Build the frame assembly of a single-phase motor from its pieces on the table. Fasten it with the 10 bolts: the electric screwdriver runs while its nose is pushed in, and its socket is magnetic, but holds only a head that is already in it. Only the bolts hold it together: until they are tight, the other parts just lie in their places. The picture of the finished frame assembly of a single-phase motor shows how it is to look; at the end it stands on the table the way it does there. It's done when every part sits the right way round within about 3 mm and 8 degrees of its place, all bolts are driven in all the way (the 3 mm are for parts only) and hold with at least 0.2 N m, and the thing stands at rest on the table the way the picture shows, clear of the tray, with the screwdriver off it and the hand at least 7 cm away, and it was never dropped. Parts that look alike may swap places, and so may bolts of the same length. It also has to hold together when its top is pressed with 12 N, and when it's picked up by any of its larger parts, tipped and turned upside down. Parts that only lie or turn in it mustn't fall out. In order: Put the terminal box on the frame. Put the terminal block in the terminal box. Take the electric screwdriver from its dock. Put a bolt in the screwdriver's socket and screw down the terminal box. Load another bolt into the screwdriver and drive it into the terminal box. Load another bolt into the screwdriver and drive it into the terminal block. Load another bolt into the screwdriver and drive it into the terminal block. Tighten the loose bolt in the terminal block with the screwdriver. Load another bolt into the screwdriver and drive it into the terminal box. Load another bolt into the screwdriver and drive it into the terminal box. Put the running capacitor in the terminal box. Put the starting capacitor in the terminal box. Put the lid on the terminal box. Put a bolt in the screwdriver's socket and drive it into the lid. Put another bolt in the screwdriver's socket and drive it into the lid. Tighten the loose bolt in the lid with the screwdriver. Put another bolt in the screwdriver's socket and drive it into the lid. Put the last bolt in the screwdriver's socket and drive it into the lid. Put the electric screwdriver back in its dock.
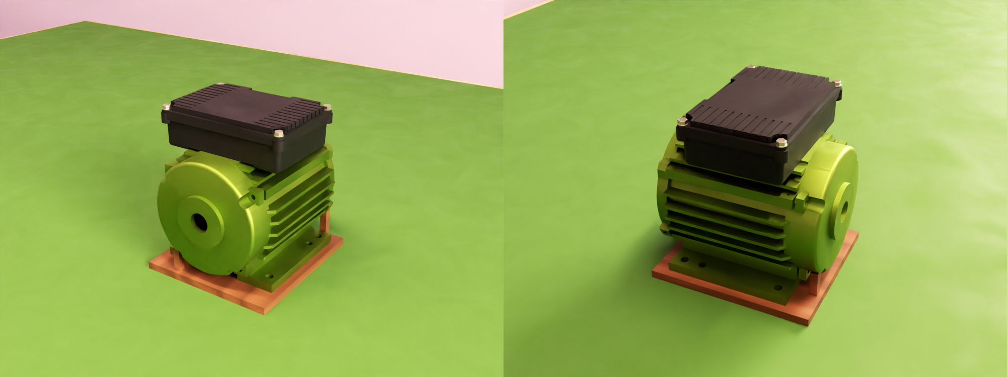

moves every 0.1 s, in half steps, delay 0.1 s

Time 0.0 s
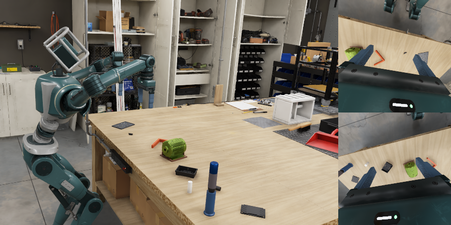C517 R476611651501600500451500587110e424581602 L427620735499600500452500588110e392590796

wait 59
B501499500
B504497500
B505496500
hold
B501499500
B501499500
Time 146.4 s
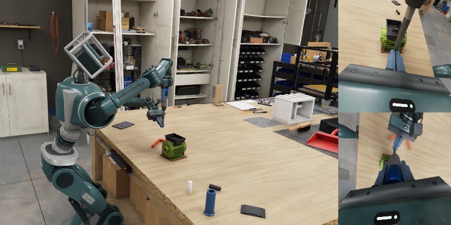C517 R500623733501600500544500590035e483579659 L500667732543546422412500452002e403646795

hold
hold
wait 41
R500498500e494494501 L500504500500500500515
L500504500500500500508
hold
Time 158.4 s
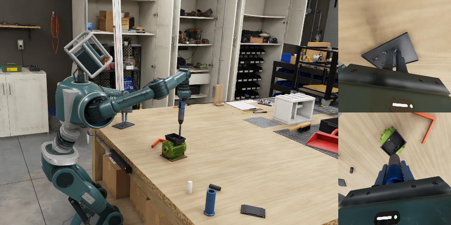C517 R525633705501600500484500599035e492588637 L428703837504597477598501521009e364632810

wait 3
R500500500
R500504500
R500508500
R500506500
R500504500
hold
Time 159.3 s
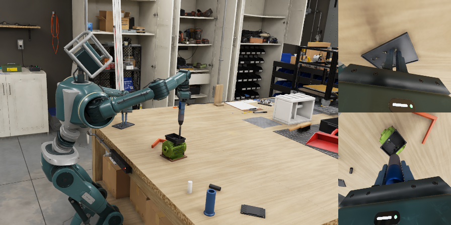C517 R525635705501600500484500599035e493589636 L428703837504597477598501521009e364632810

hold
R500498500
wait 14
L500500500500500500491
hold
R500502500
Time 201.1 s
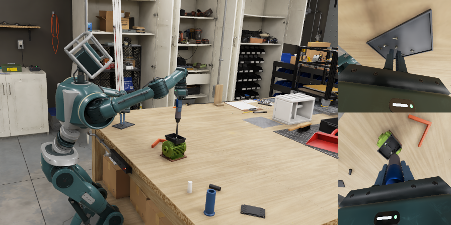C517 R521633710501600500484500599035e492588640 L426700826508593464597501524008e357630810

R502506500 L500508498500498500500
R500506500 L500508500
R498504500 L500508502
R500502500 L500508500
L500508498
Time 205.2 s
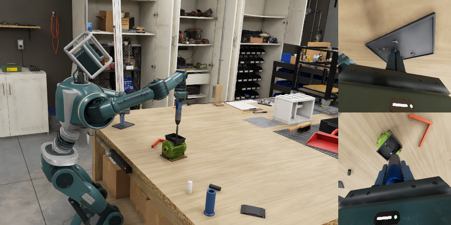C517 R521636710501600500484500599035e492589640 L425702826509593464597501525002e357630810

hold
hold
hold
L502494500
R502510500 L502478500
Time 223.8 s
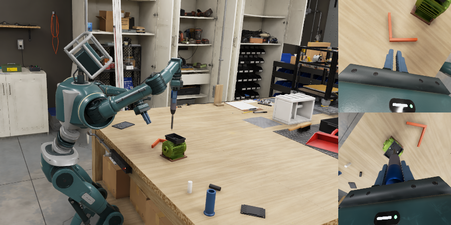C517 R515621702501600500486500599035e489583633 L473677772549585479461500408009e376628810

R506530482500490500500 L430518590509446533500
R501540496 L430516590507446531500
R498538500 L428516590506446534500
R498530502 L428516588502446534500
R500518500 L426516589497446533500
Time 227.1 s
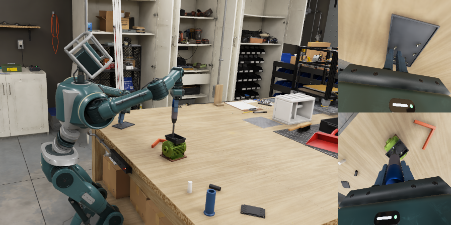C517 R515631701501600500484500599035e492587629 L421700833486597481580500440009e363628811

hold
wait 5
R498498500 L500502500
R496502501 L498506500
R497504503 L498508498
R498504502 L498508498
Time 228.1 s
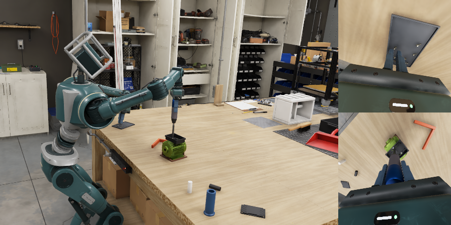C517 R515632701501600500484500599035e492587629 L420701833486597481580500440009e363628810

R498502500 L498508500
R498504498 L498510500
R500498500 L500500500
hold
L500496500
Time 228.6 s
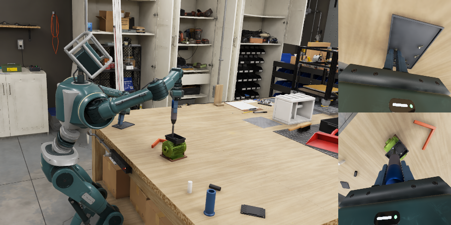C517 R515632701501600500484500599035e492588629 L420702833486597481580500440009e363629810

hold
hold
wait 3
L500504500
L500508500
L500510500
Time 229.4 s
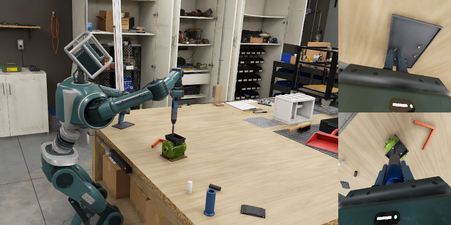C517 R515632701501600500484500599035e492588629 L420702833486597481580500441009e363629810

L500506498
L500500500
hold
hold
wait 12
R500496500
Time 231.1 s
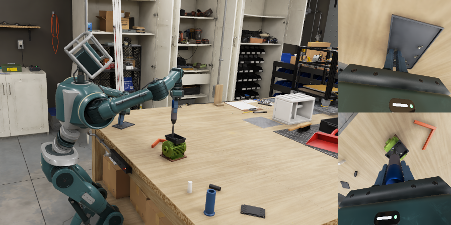C517 R515632701501600500484500599035e492588629 L420703833486597481580500440009e363629810

R500494498
R501494496
hold
R500500498
R500502500
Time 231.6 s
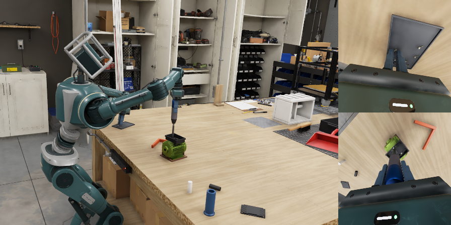C517 R515632700501600500484500599035e492588628 L420703833486597481580500440009e363629810

R500502500
R500502500
R500502500
R500502500
R500502500
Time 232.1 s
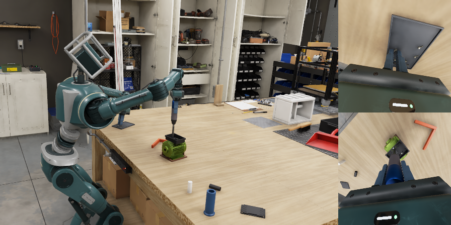C517 R515633700501600500484500599035e492588628 L420703833486597481580500440009e363629810

R500502500
R500498500
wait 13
R500496500
hold
hold
hold
R500500498
R500502498
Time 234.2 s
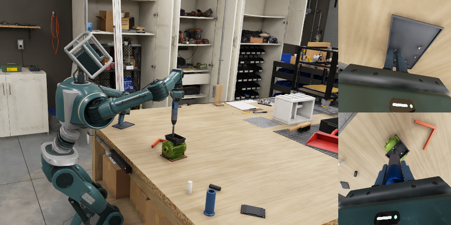C517 R515633700501600500484500599035e492588628 L420703833486597481580500440009e363629810

hold
hold
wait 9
L500500500500500500491
hold
R500500502
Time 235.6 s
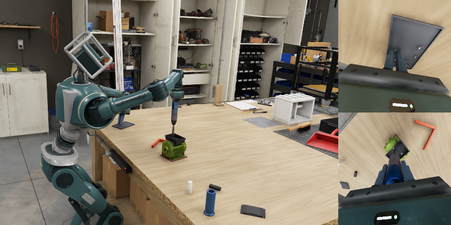C517 R515633700501600501484500599035e492588628 L420703833486597481580500440002e363629810

R500506502
R500510502
R500510500
hold
hold
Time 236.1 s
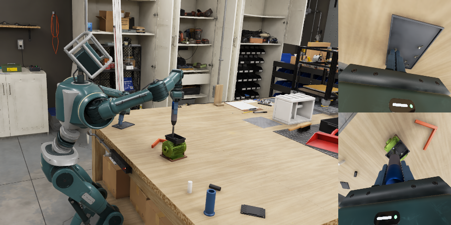C517 R515634700501600500484500599035e492589628 L420703833486597481580500440002e363629810

hold
hold
hold
hold
hold
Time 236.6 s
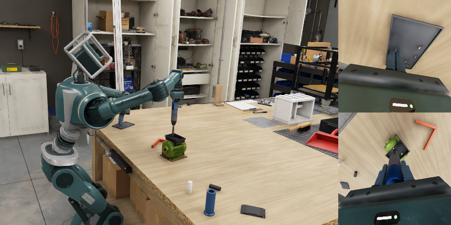C517 R515634700501600500484500599035e492589628 L420703833486597481580500440002e363629810

hold
R502504500
hold
hold
R500504500
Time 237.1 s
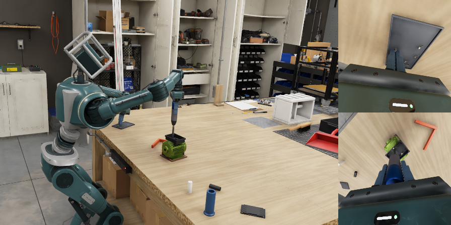C517 R515634700501600500484500599035e492589628 L420703833486597481580500440002e363629810

hold
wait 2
R502498500 L500494500
R502484502 L500478500
R500462502 L502462498
R499430504 L505452493502504498500
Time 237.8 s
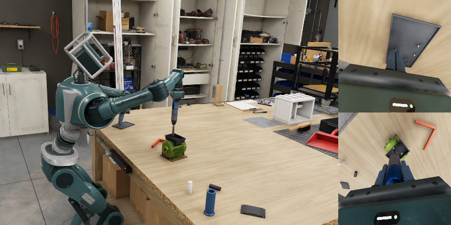C517 R515629701501600500484500599035e492587629 L420697832486597482580500440002e362628811

R493424514 L513450485505512495500
R481448543 L532458470512522491500
R467472573 L549468452515534486500
R459486591e483482580 L563476433518544480500
R455488592 L570480421521550473500
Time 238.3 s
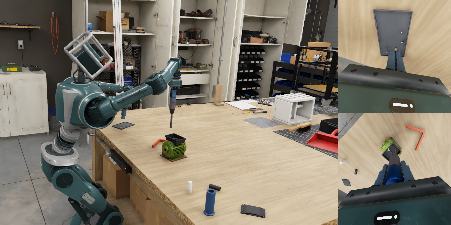C517 R509619714501600500484500599035e488582643 L430688823494600495563500423002e360625811

R458490587 L575482415520552469500
R464494578 L577482413515552468500
R474496559 L577482413511552467500
R484494537 L577482413509552467500
R490494521 L579484413507552466500e525502501
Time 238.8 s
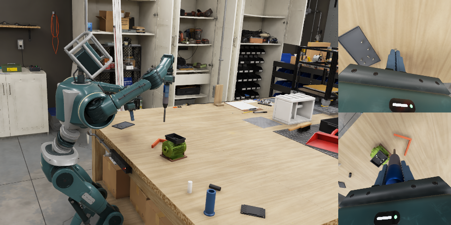C517 R501617732501600500484500599035e483581660 L451683799524597505520500402002e364626811

R496496511 L578484411502552465500
L578482409498552464500
L575480407494552464500
L575480405492552465500
L573482404488552466500
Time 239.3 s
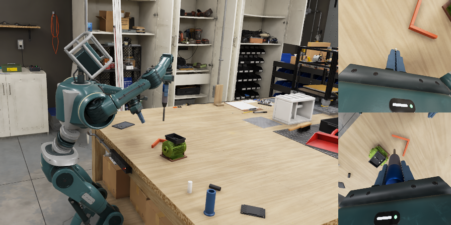C517 R500617734501600500484500599035e482581662 L474677771554582481466500406002e373629810

L573480404484552467500e551522489
L571478404483552469500
L568478401481552469500
L564478403477550472500
L560478411476548477500
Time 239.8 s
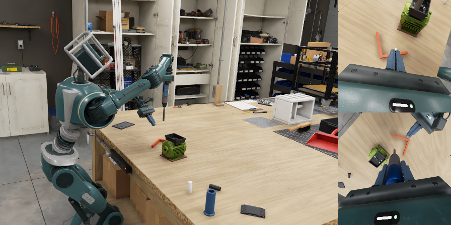C517 R500617734501600500484500599035e482581662 L492671744555559441427500432002e389638805

L553480418477544481500
L538486440482532486500
L524492462488520490500
L514496478493512495500
L508498488495508497500
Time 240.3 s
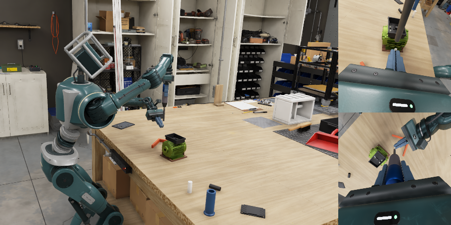C517 R500617734501600500484500599035e482581662 L500668732544546423413500450002e403646795

hold
hold
hold
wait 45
R498506498
R497518497
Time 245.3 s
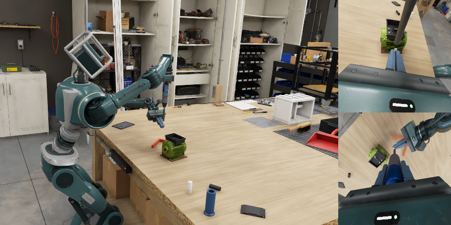C517 R500617734501600500484500599035e483581661 L500668731543545422412500452002e403647795

R499520494
R501516496
R500510498
R498508498500506500500
R500504498500544500500
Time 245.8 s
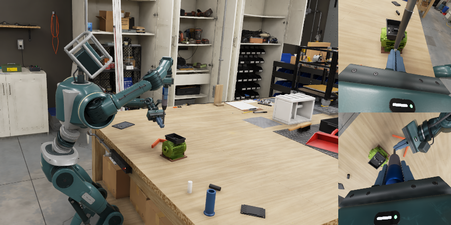C517 R500622733501600500486500599035e484583660 L500668731543545422412500452002e403647795

R500502498500584500500e491486498
R500500500500584500500
R498498500500556500500
R500496500500490500500
R500498500500422500500
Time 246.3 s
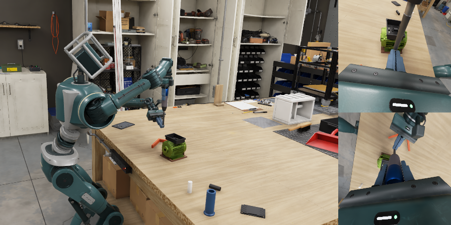C517 R500623733501600500531500595035e483581659 L500668731543545422412500452002e403647795

R500498500500388500500
R500498500500384500500e507512503
R500498500500384500500
R500498500500394500500
R500500500500470500500
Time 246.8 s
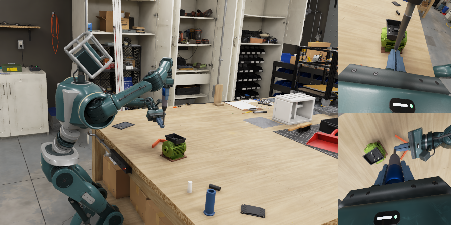C517 R500623732501600501441500581035e486585660 L500668731543545422412501452002e403647795

R500498500500560500500e494488499
R500498500500608500500
R500498500500616500500
R500498498500616500500
R498498498500612500500e491482496
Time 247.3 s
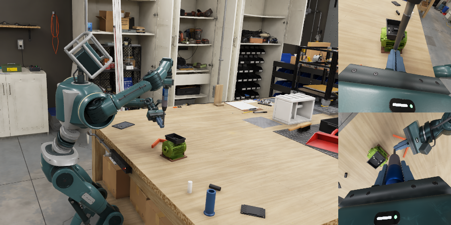C517 R500623733501600500512500599035e484582659 L500668731543545422412500452002e403647795

R498496498500574500500
hold
hold
R500496500500500500500
hold
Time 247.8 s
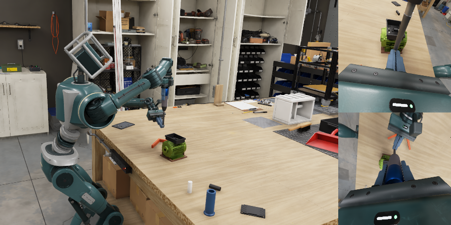C517 R501623733501600500543500590035e483580659 L500668731543545422412500452002e403647795

hold
R500498500
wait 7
R500496500500494500500
R500496500500482500500
R498496500500464500500
R498494500500450500500
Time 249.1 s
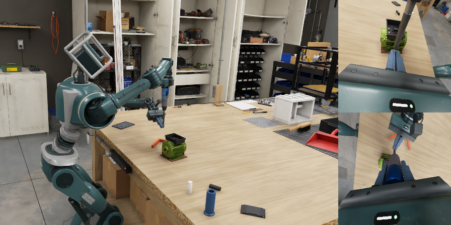C517 R500622733501600500530500595035e483581660 L500668731543545422412500452002e403647795

R500494500500444500500
R500494500500446500500
R500496500500456500500
R500498500500470500500
R500500500500484500500
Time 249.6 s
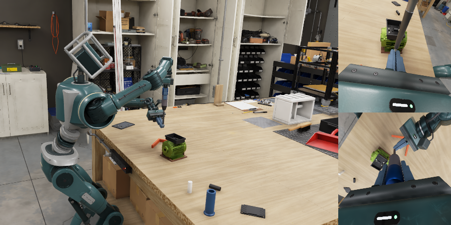C517 R500622733501600500488500599035e484583660 L500668731543545422412500452002e403647795

R498502498
R498504498500532500500
R500504498500578500500e493486495
R502502500500588500500
R500498500500566500500
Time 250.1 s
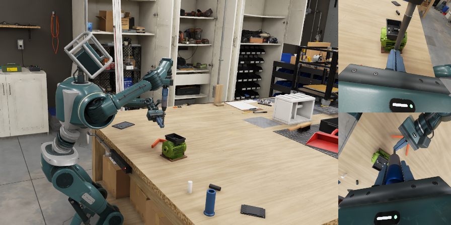C517 R500623732501600500521500598035e483581659 L500668731543545422412500452002e403647795

R500498500500502500500
R498498500502434500500
R498498500500394500500
R500498500500384500500e506512501
R500498500500384500500
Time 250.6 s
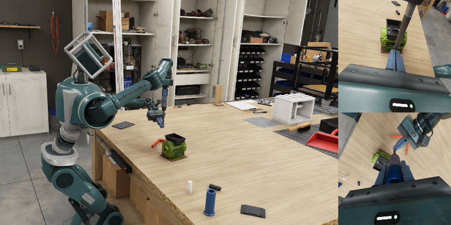C517 R500623733501600500474500597035e485583659 L500668731543545422412501452002e403647795

R498498498500386500500
R498498500500452500500
R498498500500544498500
R500496500500602500500e491482498
R502496498500616502500
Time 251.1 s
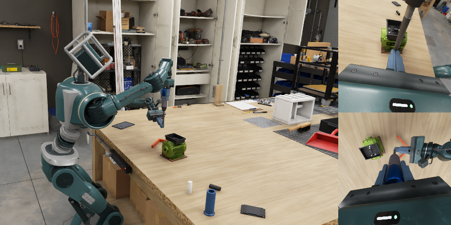C517 R499623733501600500455500589035e485584659 L500667731543545422412501452000e403647795

R502496498500618500500
R500496500500614498500
R500496500500582498500
R500496500500538500500
hold
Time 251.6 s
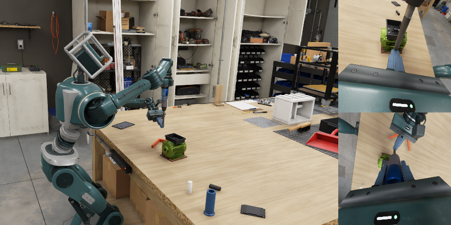C517 R500623733501600499544500590035e484581659 L500667731543545422412501452001e403647795

hold
hold
hold
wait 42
L500502498500500500514
L500502498500500500508
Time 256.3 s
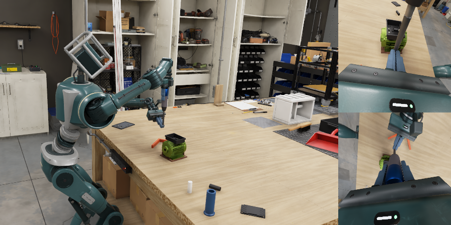C517 R500623732501600499544500590035e484581659 L500668731543545422412500452003e403647795

R500496500 L500498500
hold
hold
hold
R500494498 L497500505
R503482493500496500500 L491502516
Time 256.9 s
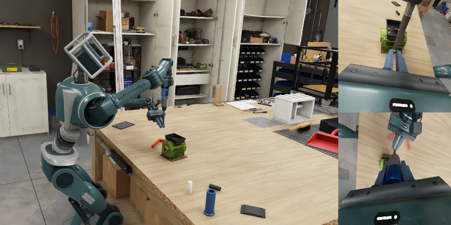C517 R500623732501600500544500590035e484581659 L500668732543545422412500452009e403647795

R514474480500488500500 L481504533502498502500
R532478452500470500500e509492459 L465506555510494506500
R551490425500454500500 L450512571517490511500
R562496412500446500500 L437518576524482515500
R563500414500446500500 L429522577530478522500
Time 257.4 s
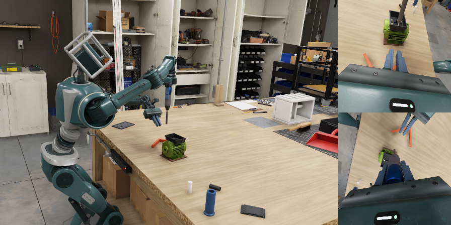C517 R510619718501600500514500599035e487581647 L490671746546556431417500445009e391642803

R556504420500450500500 L426524580532476525500
R543512437500460500500 L428522580532474525500
R527526463500476500500 L426522580531474528500
R512538489498490500500e507514486 L423522579529476530500
R502542500 L420524582527476531500
